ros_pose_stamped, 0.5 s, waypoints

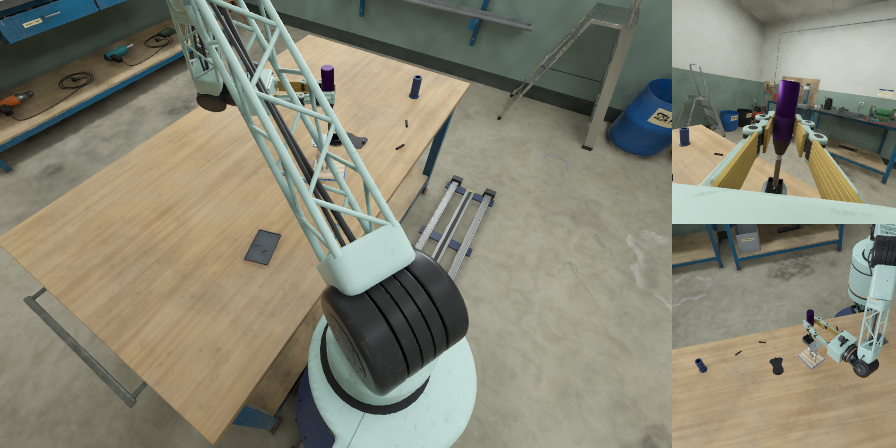R 488 -539 317, -86 -51 1, -51 86 0, 36. Base. Camera 19 149 825, 31 -49 -82, -84 -54 0
pose: {position: {x: 0.4880, y: -0.5394, z: 0.3173}, orientation: {x: 0.185, y: -0.677, z: 0.187, w: 0.687}}
gripper: {position: 0.0355}
base: {forward: 0.0000, left: 0.0000, turn_left: 0.000}

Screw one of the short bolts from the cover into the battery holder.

pose: {position: {x: 0.4884, y: -0.5398, z: 0.3072}, orientation: {x: 0.185, y: -0.677, z: 0.187, w: 0.687}}
gripper: {position: 0.0242}
base: {forward: 0.0001, left: -0.0001, turn_left: 0.000}
